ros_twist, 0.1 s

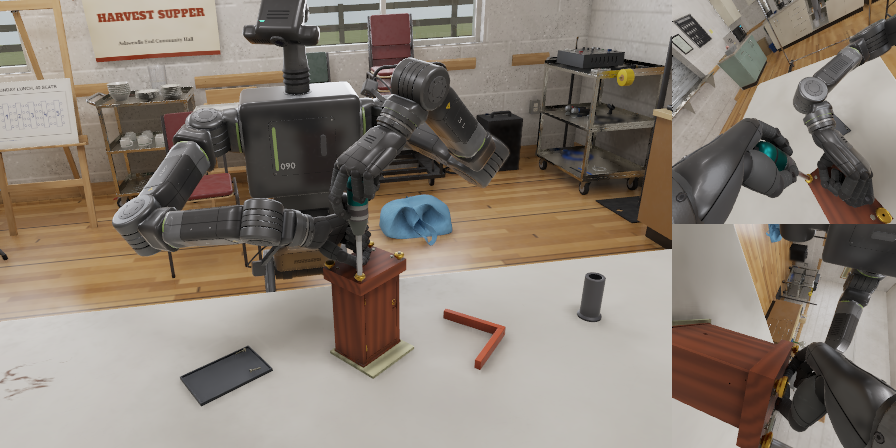R 474 86 198, 37 79 -50, -91 42 -1, 0, tips 17 39 105, 19 56 107, 7 44 68, -10 41 60, -22 40 55. L 527 53 330, -9 -7 -99, -48 88 -2, 19, tips 21 -32 123, 24 -62 124, 8 -70 125, -10 -44 56, -22 -42 51. Base. Camera 1331 -71 654, -91 10 -40, 13 99 -5

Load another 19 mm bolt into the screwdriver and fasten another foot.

right_twist: {linear: {x: 0.000, y: 0.000, z: 0.000}, angular: {x: 0.00, y: 0.00, z: 0.00}}
right_gripper: {position: 0.000}
right_thumb: {thumb_x: 0.000, thumb_y: 0.000, thumb_z: 0.000}
right_index: {index_x: 0.000, index_y: 0.000, index_z: 0.000}
right_middle: {middle_x: 0.000, middle_y: 0.000, middle_z: 0.000}
right_ring: {ring_x: 0.000, ring_y: 0.000, ring_z: 0.000}
right_little: {little_x: 0.000, little_y: 0.000, little_z: 0.000}
left_twist: {linear: {x: 0.000, y: 0.000, z: 0.000}, angular: {x: 0.00, y: 0.00, z: 0.00}}
left_gripper: {position: 0.004}
left_thumb: {thumb_x: 0.000, thumb_y: 0.000, thumb_z: 0.000}
left_index: {index_x: 0.000, index_y: 0.000, index_z: 0.000}
left_middle: {middle_x: 0.000, middle_y: 0.000, middle_z: 0.000}
left_ring: {ring_x: 0.000, ring_y: 0.000, ring_z: 0.000}
left_little: {little_x: 0.000, little_y: 0.000, little_z: 0.000}
cmd_vel: {linear: {x: 0.000, y: 0.000}, angular: {z: 0.00}}
